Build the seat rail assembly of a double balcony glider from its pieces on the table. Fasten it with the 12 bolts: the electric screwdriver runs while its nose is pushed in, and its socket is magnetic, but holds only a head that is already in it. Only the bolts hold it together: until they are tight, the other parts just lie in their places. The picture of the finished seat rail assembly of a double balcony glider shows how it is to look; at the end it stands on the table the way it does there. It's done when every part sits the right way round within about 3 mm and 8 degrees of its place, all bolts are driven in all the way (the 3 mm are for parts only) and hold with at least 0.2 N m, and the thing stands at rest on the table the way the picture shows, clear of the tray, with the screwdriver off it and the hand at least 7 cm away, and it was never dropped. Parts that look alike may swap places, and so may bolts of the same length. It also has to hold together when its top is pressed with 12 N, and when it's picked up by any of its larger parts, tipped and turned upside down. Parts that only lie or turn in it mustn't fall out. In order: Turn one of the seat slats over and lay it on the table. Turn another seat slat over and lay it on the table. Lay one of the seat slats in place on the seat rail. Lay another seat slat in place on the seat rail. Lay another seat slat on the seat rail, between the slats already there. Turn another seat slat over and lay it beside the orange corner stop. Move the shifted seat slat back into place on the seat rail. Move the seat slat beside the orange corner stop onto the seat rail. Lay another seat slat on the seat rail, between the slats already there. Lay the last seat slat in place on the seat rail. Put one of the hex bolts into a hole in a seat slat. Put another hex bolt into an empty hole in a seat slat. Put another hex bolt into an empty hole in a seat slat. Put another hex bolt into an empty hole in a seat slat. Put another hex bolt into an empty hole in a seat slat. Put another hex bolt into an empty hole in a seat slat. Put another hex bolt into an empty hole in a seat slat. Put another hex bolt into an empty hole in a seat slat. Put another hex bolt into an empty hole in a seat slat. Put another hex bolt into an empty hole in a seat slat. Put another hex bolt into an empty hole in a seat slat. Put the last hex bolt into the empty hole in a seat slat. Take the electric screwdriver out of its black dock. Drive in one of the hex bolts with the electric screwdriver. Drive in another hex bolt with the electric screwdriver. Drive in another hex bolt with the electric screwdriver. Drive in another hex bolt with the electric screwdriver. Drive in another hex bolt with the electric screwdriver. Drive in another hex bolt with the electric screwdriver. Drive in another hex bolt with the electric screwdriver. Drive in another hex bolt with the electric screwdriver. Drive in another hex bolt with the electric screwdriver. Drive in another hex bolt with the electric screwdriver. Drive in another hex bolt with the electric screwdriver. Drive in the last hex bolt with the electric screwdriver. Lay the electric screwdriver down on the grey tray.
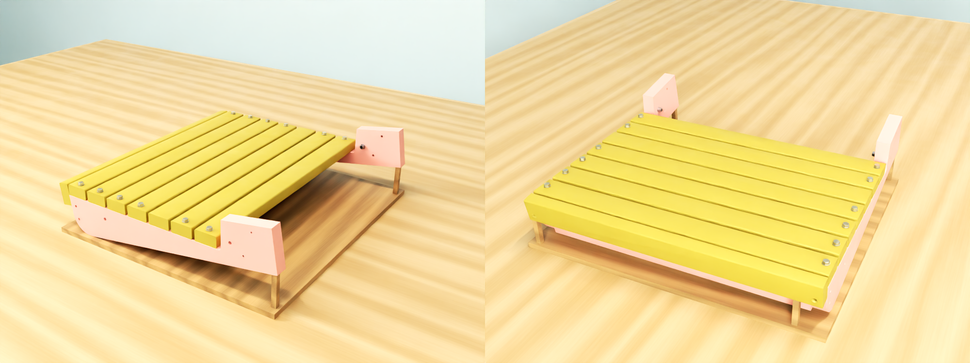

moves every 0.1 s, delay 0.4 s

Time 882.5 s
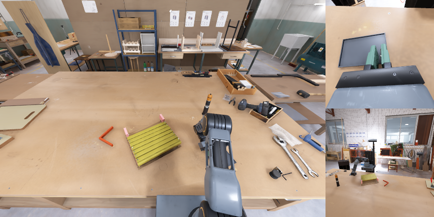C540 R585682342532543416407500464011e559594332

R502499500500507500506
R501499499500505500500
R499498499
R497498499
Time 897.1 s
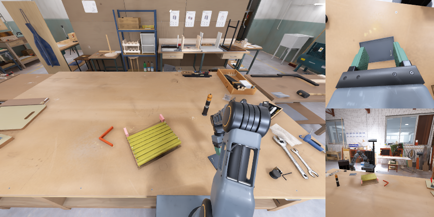C540 R593663340521575437405500468058e564565312

R491524501492501497500
R495516500496500499500
R498509500499500500500
R500504500
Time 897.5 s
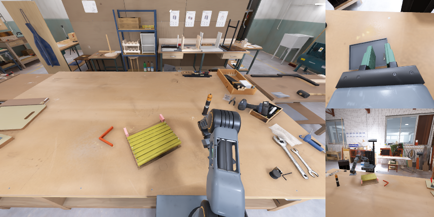C540 R586677341527547416405501470017e560589329

hold
hold
hold
hold
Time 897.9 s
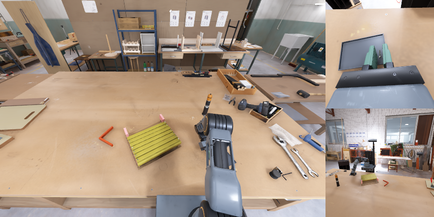C540 R584682341527543414405501470016e560594332

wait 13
R500500500500500500494
R501500500
R502500500
R503501500
R502502500
R501503500
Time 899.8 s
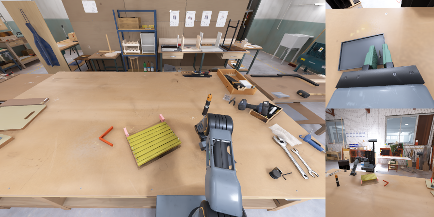C540 R584682341527544414405501470015e560594332

R500503500
R500503500
R500502500
hold
